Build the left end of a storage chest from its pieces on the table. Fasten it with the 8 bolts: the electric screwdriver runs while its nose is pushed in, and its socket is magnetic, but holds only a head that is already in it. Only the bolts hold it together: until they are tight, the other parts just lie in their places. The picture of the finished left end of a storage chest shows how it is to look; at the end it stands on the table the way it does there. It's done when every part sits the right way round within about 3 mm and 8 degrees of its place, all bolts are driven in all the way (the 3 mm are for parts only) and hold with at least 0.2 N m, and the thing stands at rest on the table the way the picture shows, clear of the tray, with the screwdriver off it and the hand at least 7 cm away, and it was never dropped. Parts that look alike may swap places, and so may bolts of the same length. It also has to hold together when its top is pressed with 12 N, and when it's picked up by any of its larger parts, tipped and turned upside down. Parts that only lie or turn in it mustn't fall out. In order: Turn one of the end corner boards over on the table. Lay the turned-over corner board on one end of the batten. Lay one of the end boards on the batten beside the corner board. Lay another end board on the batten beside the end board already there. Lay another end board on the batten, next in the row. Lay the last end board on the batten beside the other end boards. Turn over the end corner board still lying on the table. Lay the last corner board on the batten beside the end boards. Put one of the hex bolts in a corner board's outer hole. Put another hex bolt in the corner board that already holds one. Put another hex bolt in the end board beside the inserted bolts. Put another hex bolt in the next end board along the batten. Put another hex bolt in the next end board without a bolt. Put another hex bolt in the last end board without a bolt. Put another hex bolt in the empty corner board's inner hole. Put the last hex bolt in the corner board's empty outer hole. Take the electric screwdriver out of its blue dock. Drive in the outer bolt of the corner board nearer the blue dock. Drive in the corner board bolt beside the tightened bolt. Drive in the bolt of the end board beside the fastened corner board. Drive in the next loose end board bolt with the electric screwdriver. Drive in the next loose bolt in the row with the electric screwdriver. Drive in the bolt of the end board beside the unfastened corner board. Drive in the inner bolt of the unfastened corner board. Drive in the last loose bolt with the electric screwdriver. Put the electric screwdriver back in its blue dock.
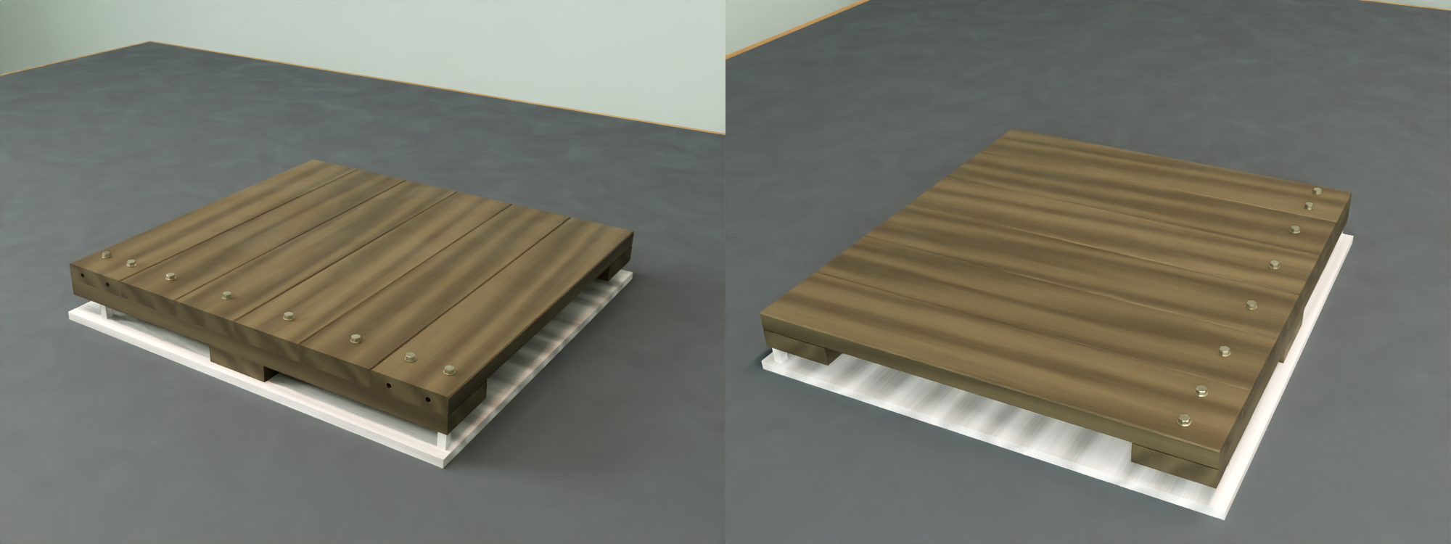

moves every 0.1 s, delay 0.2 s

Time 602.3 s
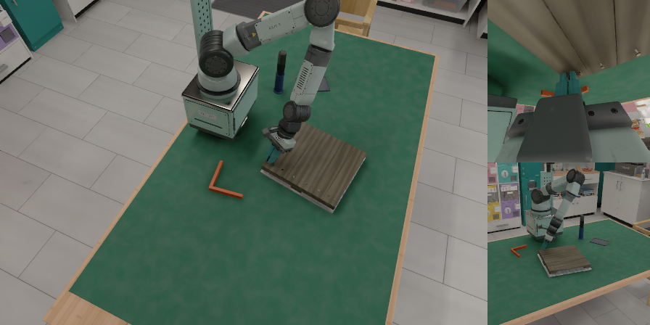C556 R524764431465590475557500418006e558639482

R500500500500500500500
hold
hold
hold
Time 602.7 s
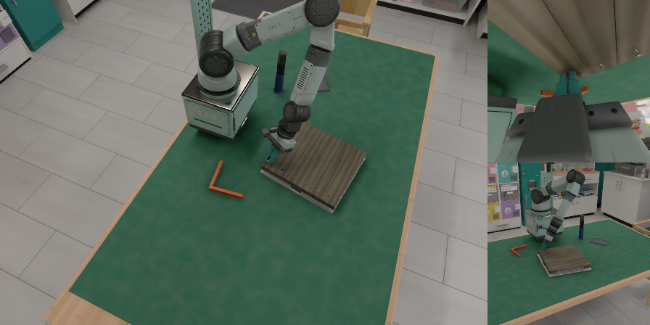C556 R525765431465590475558500418007e558639482

hold
hold
hold
hold
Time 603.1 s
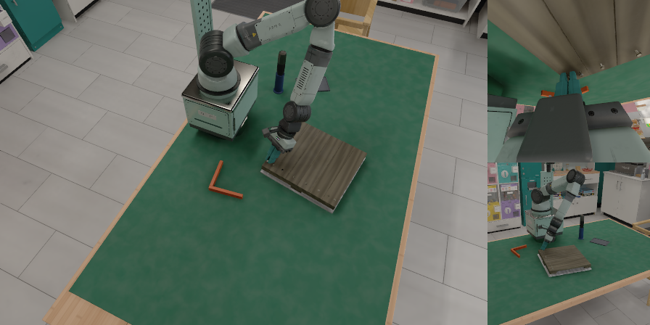C556 R525765431465590475558500418007e558639482

hold
hold
R500500500500500500515
R500500500500500500507
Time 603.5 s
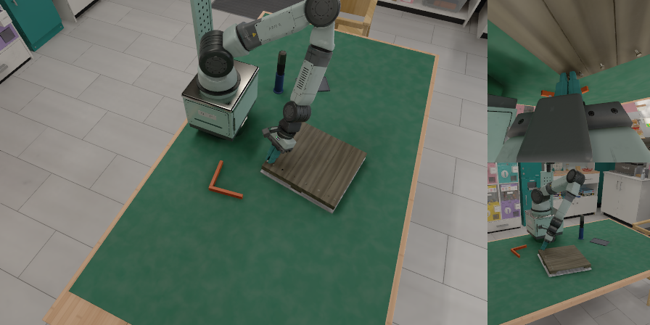C556 R525765431465590475558500418007e558639482

hold
hold
hold
hold
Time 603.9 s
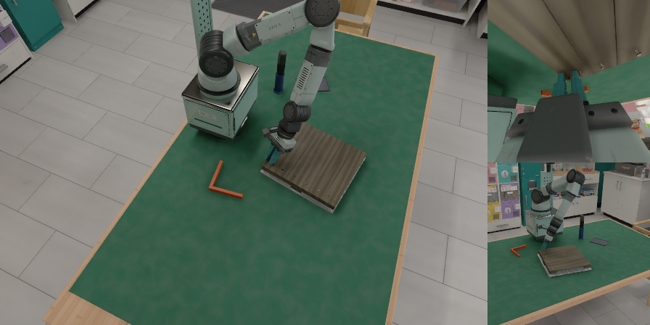C556 R525765431465590475558500418013e558639482

hold
hold
hold
hold
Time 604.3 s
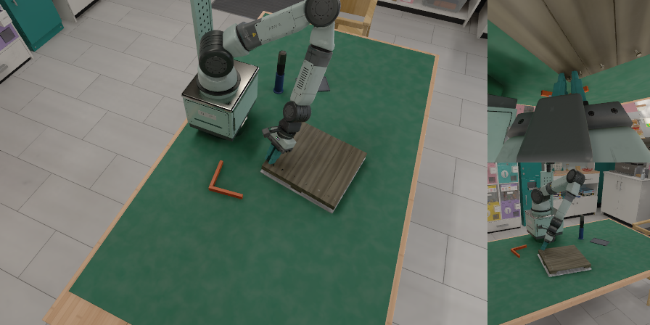C556 R525765431465590475558500418014e558639482

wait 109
R500496500
R500491501
R503482506501500499500
R508474514504499497540
R516476527508499494540
R522486538511498491540
